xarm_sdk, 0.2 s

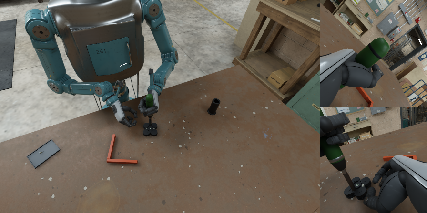R 447 9 49, 38 73 -57, 88 -47 0, 5, tips 18 33 106, 18 62 108, 6 43 74. L 491 1 172, 22 -98 0, -97 -21 11, 0, tips 35 -64 103, 20 -38 67, 5 -38 66. Base. Camera 893 -102 744, -54 28 -79, 43 90 3
right.set_servo_cartesian([447.5, 9.1, 49.0, -179.8, -55.2, 62.0])
right.set_gripper_position(41)
right.move_thumb(17.9, 32.7, 106.3)
right.move_index(18.2, 61.6, 107.6)
right.move_middle(6.1, 43.3, 74.0)
left.set_servo_cartesian([490.6, 0.7, 172.1, 88.5, -83.6, 14.0])
left.set_gripper_position(0)
left.move_thumb(35.1, -64.0, 102.5)
left.move_index(20.0, -37.6, 67.4)
left.move_middle(5.3, -37.9, 65.8)
base.move(0.0, 0.0, 0.0)

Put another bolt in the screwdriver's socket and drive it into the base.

right.set_servo_cartesian([447.6, 9.1, 48.8, -179.8, -55.2, 61.9])
right.set_gripper_position(40)
right.move_thumb(18.0, 32.6, 106.3)
right.move_index(18.1, 60.6, 107.4)
right.move_middle(6.0, 43.5, 74.6)
left.set_servo_cartesian([490.6, 0.7, 161.9, 92.5, -83.4, 10.0])
left.move_thumb(34.4, -65.4, 101.8)
left.move_index(20.7, -45.7, 58.2)
left.move_middle(5.3, -47.9, 58.6)
base.move(-0.1, -0.1, 0.0)
